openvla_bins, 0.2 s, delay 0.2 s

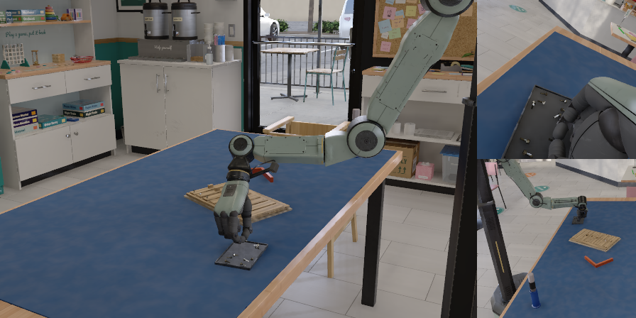R 12 224 1440, 20 97 17, -50 25 -83, 0, tips 22 46 129, 25 66 131, 8 53 84, -13 50 75. Base. Camera 637, -1 -96 -28

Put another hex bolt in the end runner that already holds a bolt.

123 113 156 138 129 148 0 128 128 128 128 128 128 128 128 128 128 128 128 128 128 128
